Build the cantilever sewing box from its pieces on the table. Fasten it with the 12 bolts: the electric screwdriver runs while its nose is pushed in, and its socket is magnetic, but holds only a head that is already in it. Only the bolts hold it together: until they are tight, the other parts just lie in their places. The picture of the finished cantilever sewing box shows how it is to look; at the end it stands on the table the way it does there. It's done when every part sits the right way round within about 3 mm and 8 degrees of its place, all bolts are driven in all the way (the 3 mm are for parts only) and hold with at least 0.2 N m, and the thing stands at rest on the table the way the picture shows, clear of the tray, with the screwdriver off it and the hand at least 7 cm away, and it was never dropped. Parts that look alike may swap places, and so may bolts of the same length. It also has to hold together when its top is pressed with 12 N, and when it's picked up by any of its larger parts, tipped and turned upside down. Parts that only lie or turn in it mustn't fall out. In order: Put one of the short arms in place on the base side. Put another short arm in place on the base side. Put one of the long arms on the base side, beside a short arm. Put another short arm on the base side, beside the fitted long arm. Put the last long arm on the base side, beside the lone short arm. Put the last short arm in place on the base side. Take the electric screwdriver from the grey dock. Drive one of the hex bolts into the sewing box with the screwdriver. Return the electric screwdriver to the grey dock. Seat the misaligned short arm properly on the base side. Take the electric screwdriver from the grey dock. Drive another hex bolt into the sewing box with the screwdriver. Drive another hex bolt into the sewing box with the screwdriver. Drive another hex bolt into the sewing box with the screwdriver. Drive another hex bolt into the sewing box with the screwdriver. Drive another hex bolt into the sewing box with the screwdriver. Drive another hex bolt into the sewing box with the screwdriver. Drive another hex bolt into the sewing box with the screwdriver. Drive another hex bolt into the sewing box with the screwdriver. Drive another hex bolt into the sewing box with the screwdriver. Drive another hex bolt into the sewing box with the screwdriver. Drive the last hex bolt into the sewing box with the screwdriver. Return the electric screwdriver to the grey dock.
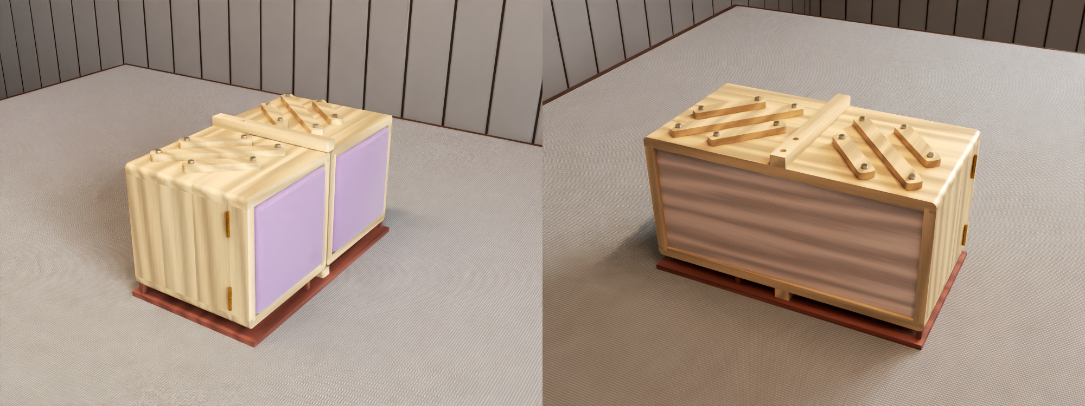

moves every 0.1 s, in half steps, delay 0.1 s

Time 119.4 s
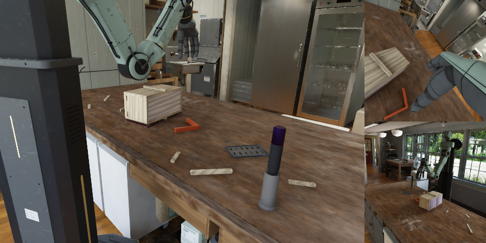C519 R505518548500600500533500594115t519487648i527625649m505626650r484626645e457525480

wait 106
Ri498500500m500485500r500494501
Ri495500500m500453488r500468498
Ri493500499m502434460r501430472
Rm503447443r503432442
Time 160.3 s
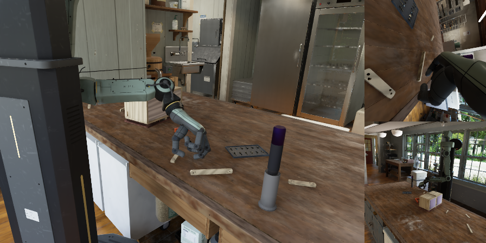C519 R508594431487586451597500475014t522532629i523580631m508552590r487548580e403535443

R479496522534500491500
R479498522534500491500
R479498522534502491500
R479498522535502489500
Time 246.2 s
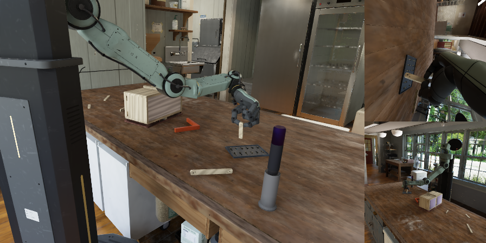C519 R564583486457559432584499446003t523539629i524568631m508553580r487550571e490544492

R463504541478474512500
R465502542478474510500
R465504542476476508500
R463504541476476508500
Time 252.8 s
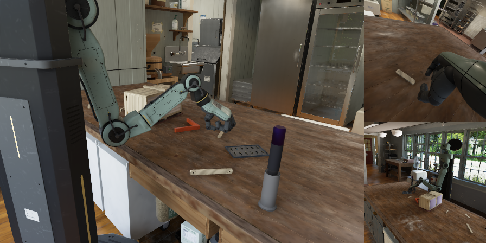C519 R544596499506597524597500478014t522532629i523580631m508552589r487548580e441581456

hold
hold
hold
hold
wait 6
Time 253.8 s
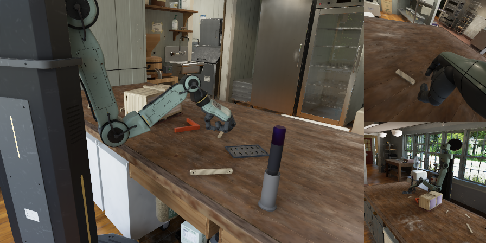C519 R544596499506597525597499478014t522532629i523580631m508552589r487548580e441581456

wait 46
R504504512500504500500
R507510526500508500500
R513516548499514502500
R518524565499520502500
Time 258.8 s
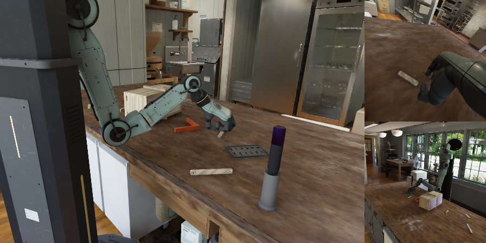C519 R546597503507597524596500473014t522532629i523580631m508552589r487548580e442581457

R517534560500518500500
R511542542501510498500
R505534522501504498500
R503520507
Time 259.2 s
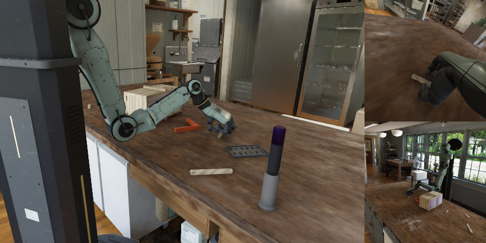C519 R549605515509597523593500463014t522532629i523580631m508552589r487548580e446579463

R502512501
R501508498
R498506499
hold
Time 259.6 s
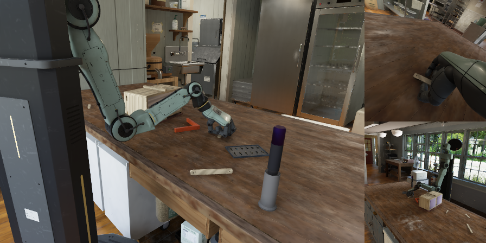C519 R549607515510597524593499463014t522533628i523580630m508552589r487548580e446579463

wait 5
Ri499501500
hold
hold
hold
Rt500499501
hold
hold
hold
hold
Rt500499502
hold
hold
hold
Ri500499500
Rt499498501
hold
Rt499499501
Rt500503500i501496500
R500504500t500504500i501495500
R500502500t500504500i501495500
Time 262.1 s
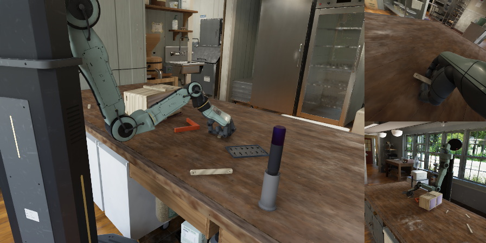C519 R549607515510597524593500463012t522534629i524578630m508552589r487548580e446579463

Rt500503500i500495500
Rt500502500i500495500
Rt499502500i500495500
Rt500502500i501495500
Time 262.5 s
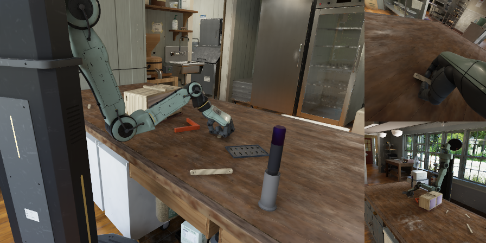C519 R549607515510597524593500463005t523538628i524571631m508552589r487548580e446579463

Rt500503500i501495500
Rt500499500i500499499
Rt500502499i500498498m500500498r500500497
Rt500503498i500497497m500500496r500500496
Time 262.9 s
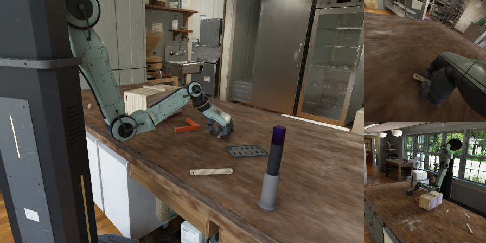C519 R549607515510597524593500463003t523538628i524569631m508552589r487548580e446579463

Rt500504498i501496498
Rt500504499m500500496r500500496
Rm500500496
Rm500500496r500500497
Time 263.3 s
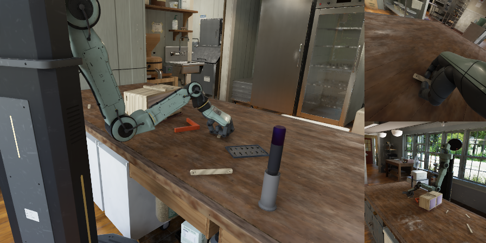C519 R549607515510597523593500463003t523539628i525569630m508552584r487549575e446579463

R500496500m500500496r500501497
R502488501m500500496r500501497
R502478501t500504499i500495498m500500496r500501497
R500476500m500501497r500501497
